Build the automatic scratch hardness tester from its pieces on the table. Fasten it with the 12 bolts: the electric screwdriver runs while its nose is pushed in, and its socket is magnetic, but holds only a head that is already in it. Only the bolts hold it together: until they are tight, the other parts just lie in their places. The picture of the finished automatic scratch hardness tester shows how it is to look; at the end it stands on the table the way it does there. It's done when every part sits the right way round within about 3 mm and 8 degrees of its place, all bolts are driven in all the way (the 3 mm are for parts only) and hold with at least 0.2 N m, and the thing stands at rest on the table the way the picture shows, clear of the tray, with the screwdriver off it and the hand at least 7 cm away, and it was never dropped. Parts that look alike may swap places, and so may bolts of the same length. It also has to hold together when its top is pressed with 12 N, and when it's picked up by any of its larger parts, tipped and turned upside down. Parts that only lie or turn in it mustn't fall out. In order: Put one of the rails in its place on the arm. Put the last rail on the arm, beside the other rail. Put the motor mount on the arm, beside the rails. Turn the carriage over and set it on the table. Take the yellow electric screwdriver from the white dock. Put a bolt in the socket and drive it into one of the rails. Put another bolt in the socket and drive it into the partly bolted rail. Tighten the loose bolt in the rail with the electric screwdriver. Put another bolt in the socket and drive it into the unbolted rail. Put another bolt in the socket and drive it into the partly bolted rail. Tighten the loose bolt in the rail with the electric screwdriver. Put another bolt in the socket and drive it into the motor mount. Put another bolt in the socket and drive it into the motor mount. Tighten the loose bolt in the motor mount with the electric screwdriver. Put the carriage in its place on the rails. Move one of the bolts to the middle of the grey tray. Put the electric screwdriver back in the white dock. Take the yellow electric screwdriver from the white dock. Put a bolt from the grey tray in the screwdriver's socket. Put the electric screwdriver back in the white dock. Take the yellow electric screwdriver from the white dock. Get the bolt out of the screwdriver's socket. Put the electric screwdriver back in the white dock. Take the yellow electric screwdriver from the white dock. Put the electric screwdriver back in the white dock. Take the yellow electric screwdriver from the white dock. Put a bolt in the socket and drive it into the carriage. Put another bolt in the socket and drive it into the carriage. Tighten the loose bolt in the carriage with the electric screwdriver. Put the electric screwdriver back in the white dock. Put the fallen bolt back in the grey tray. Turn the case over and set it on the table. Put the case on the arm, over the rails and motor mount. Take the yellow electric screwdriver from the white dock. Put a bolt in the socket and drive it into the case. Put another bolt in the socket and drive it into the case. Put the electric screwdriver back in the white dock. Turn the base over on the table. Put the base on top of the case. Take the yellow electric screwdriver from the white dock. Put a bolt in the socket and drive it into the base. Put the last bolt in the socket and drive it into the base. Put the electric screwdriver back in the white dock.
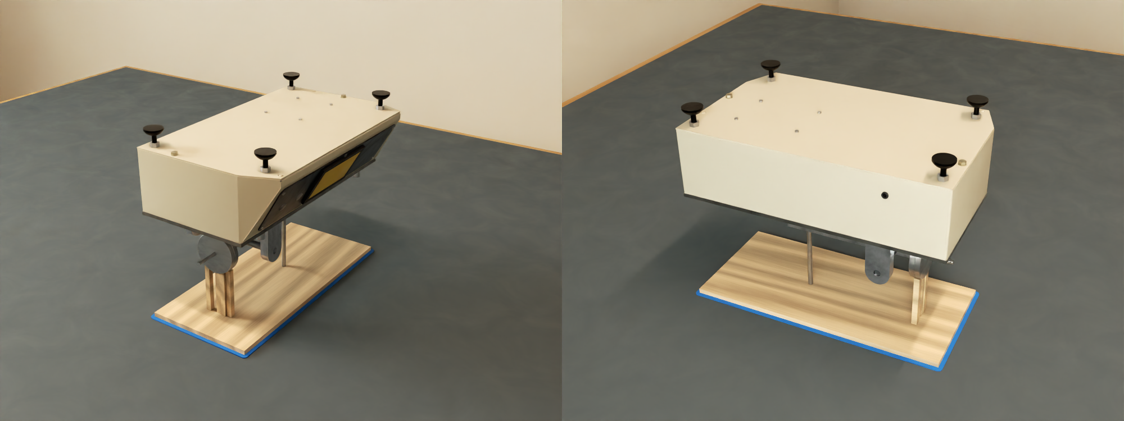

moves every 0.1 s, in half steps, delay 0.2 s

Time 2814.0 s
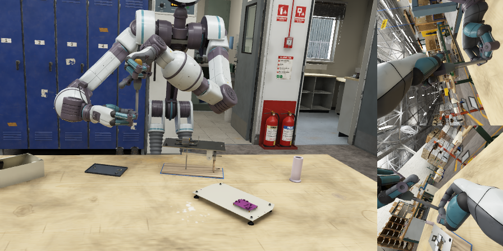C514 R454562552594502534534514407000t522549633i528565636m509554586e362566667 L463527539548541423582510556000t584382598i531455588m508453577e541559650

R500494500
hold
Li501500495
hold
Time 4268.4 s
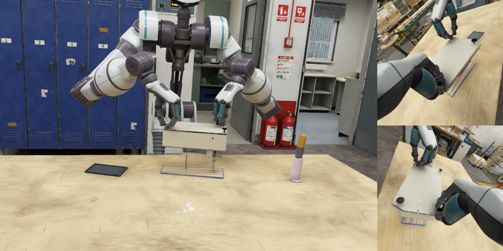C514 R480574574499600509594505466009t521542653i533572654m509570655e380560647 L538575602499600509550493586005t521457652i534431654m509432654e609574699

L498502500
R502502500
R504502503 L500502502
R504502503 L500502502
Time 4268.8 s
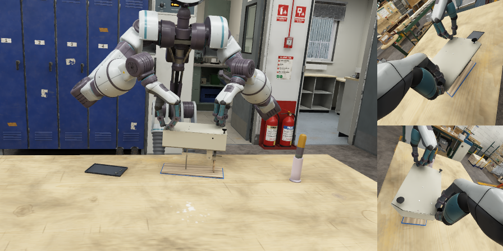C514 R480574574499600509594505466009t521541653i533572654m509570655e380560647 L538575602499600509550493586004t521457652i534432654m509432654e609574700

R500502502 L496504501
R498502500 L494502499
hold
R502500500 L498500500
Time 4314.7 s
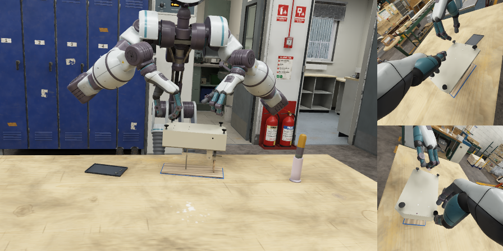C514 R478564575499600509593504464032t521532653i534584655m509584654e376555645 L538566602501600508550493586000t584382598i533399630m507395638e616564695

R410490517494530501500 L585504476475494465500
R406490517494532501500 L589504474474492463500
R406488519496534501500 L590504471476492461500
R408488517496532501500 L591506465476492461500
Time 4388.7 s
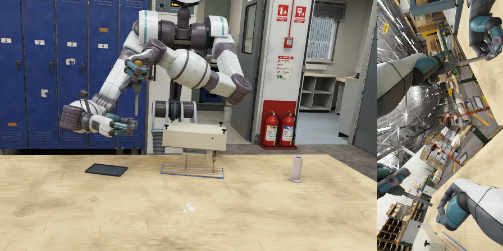C514 R455570545595503532531514406000t524549633i528565635m509555582e392582666 L464528532549535420583509555000t584382598i531454588m508453577e555545638

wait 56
R500498500m500500501
R498494500m500500502
R498488500m500500503
R498482502
R500482502
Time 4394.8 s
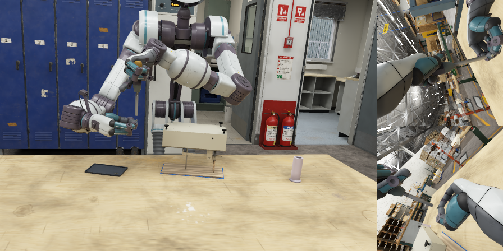C514 R455570545595503532531514406000t524549633i528565635m509555583e392582666 L464528532549535420583509555000t584382598i531454588m508453577e555545638

R500486500
R500492500
R498494500m500500501
R498496500
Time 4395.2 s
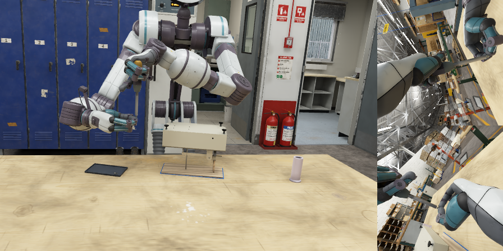C514 R455566546595503532531514406000t524549633i528565635m509555585e391581666 L464528532549535420583509555000t584382598i531454588m508453577e555544638

R498496500
hold
R498498502
R497498504
R499498504
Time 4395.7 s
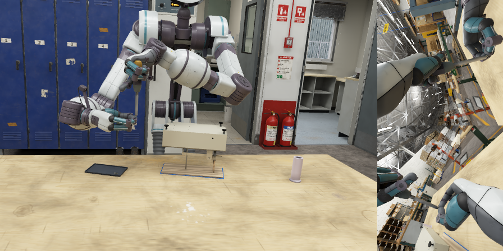C514 R454566545595503532531514406000t524549633i528565635m509555586e391581666 L464528532549536420583509555000t584382598i531454588m508453577e555544638

R501500504 Li500500496
R504500503
R504500499
R505498497
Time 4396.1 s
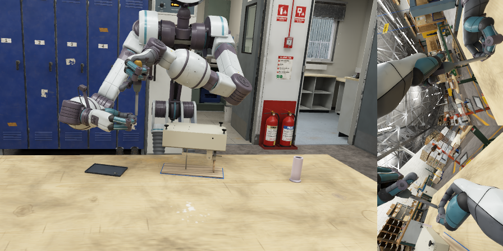C514 R454566546595503532531514406000t524549633i528565635m509555586e390581666 L464528532549536420583509555000t584382598i531454588m508453577e555544638

R503498496
R499498496
hold
R496498499
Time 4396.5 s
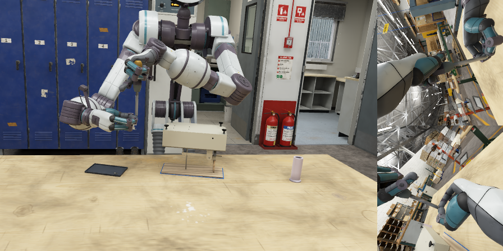C514 R455566546595503532531514406000t524549633i528565635m509555586e391581666 L464528532549536420583509555000t584382598i531454588m508453577e555544638

R497500504
hold
R499500504 L500498500500500498500
hold
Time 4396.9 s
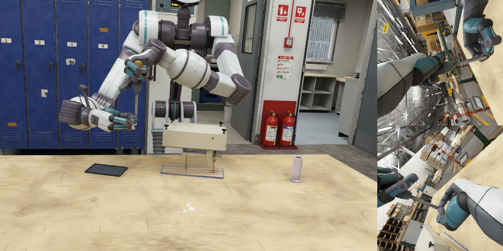C514 R454565545595503532531514406000t524549633i528565635m509555586e391581665 L464528532549536420583509555000t584382598i531454588m508453577e555545638

hold
R500498500t501504498
hold
hold
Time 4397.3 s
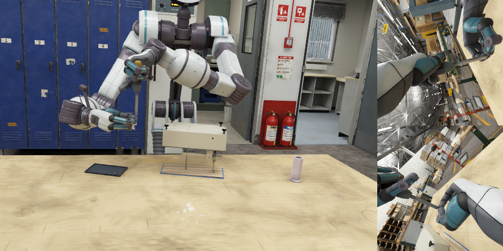C514 R454565546595503532531514406000t524549633i528565635m509555586e390581666 L464528532549535420583508555000t584382598i531454588m508453577e555544638

hold
R500500500
hold
hold
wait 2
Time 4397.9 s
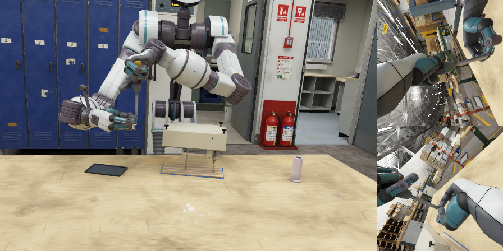C514 R454565546595503532531514406000t524549633i528565635m509555586e391581666 L464528532549535420583508555000t584382598i531454588m508453577e555544638

hold
R500496502
R500492502
R500488502
R500488500
R498490500 L502502500
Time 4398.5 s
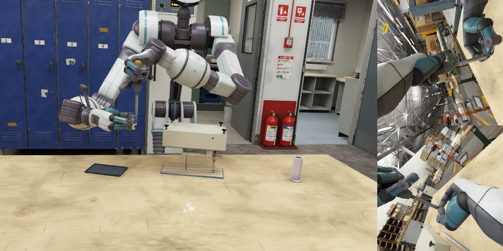C514 R454565546595503532531514406000t524550633i528565635m509555586e390581666 L464528532549536420583508555000t584382598i531454588m508453577e555544638

R498490500 Lm500498495
R500490502
hold
R500492500i501496498 Li501500496
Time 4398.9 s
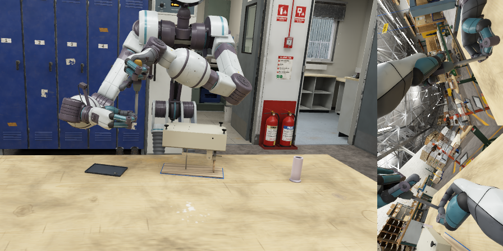C514 R454563546595503532531514406000t524550633i528565636m509555586e390581666 L464527532549536420583509555000t584382598i531454588m508453577e555544638

hold
R500492500i501495497m500500499
hold
Rm500500498 L500506500i500500495
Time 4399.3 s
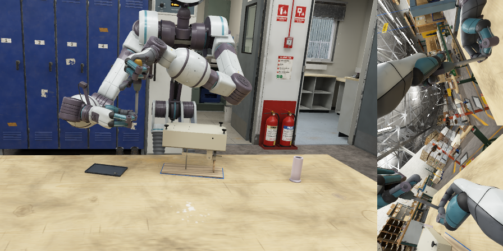C514 R454563546595502532531514406000t524550633i528566636m509555586e390581666 L464527532548537421583509555000t584382598i531455587m508454576e555544638

R500494500i501496498
Ri501495498 Lm500498495
R500494500i501496498
hold
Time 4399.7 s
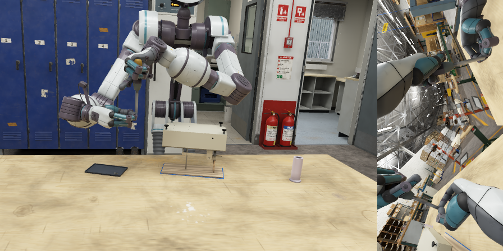C514 R454562546595502532531514406000t524550633i528566636m509555584e390581666 L464527532548537421583509555000t584382598i531455587m508454576e555544638

hold
Rm500500501
hold
hold
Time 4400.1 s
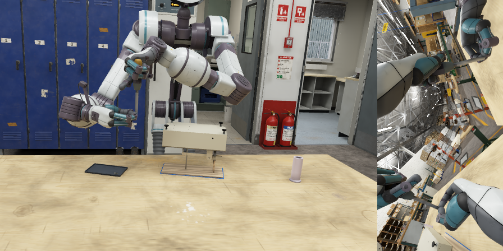C514 R454562546595502532531514406000t524550633i528565636m509555584e390581666 L464527532548537421583509555000t584382598i531455587m508454576e555544638

hold
Re519508497
hold
hold
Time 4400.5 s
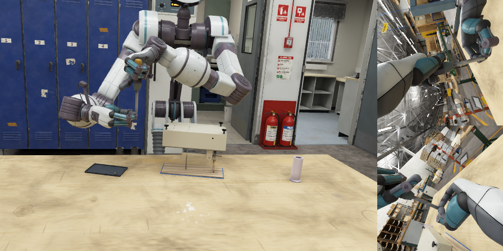C514 R454562546595502532531514406000t524550633i528565636m509555585e390581666 L464527532548537421583509555000t584382598i531455587m507454576e555544638

hold
hold
Ri501495497
Rt502504498m500500499
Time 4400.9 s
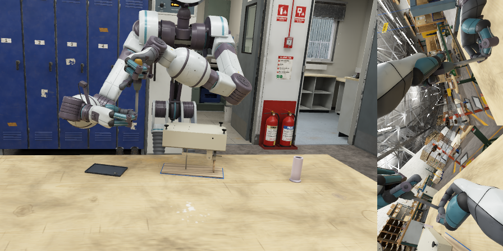C514 R454562546595502532531514406000t524550633i528566636m509555585e392582665 L464527532548537421583509555000t584382598i531455587m507454576e555544638

R500498500t502503498m500500498
R500502500t502504498m500500496
R500510498t502503499i501496498
R502516498
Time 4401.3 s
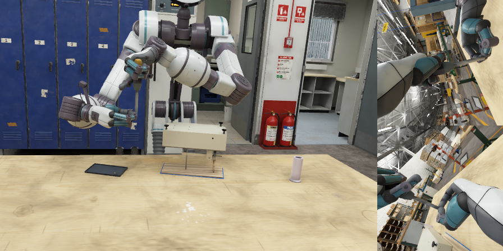C514 R454562546595502532531514406000t524550633i528565636m509555584e392582665 L464527532548537421583509555000t584382598i531455587m507454576e555544638

R502522498t501502499m500500501 Li500500495
R500526500i500497498
R500530500m500500502
R500526500t500502499i500499499m500500503
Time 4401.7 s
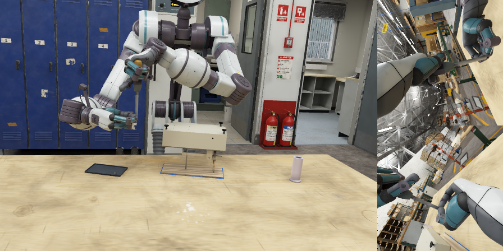C514 R455565546595502532531514406000t525550633i528565636m509555581e393582665 L464528532549536420583509555000t584383598i531455587m508454576e555544638

R500520500
Rm500500503
R500504500i500499500
hold
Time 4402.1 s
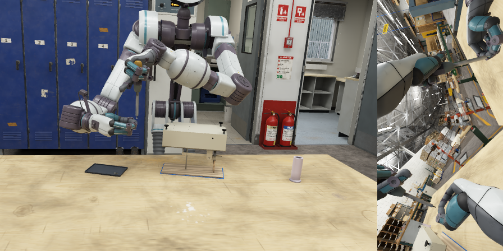C514 R455570545595502532531514406000t525550633i528564635m509555584e394583666 L464528532549535420583508555000t584383598i531455586m508454576e555544638

hold
hold
hold
Rm500500501
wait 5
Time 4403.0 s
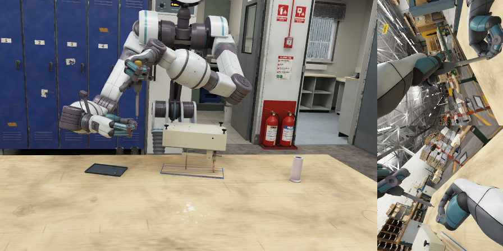C514 R455571545595503532531514406000t525550633i528564635m509555587e394583666 L464528532549535420583508555000t584383598i531455586m508454576e555544638

L500498500502500502500
hold
hold
hold
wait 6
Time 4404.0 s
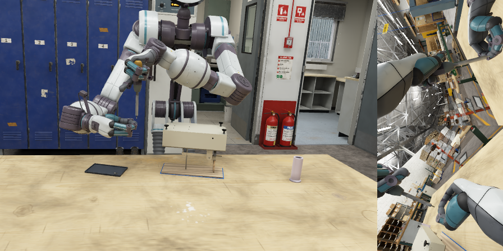C514 R455571545595503532531514406000t525550633i528564635m509555587e394583666 L464528532549535420583509555000t584383598i531455586m508454576e555544638

hold
hold
hold
hold
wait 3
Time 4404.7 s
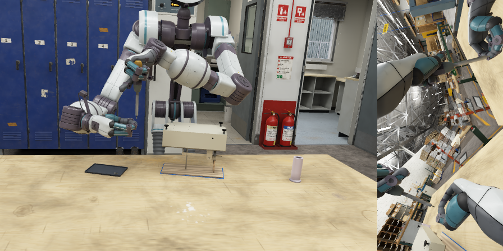C514 R455571545595503532531514406000t525550633i528564635m509555587e394583666 L464528532549535420583509555000t584383598i531455586m508454576e555544638

hold
hold
hold
hold
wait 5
